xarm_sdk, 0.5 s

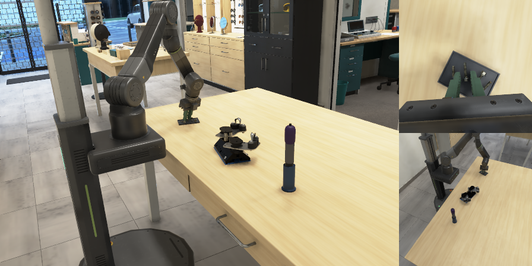R 456 321 26, -10 37 -92, 97 26 0, 19. Base. Camera -254 -1373 619, 39 85 -35, 90 -44 -7
arm.set_servo_cartesian([456.2, 321.0, 26.0, -179.9, -22.4, 104.9])
arm.set_gripper_position(149)
base.move(0.0, 0.0, 0.0)

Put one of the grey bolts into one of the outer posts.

arm.set_servo_cartesian([456.2, 321.1, 19.6, -180.0, -22.4, 104.9])
arm.set_gripper_position(2)
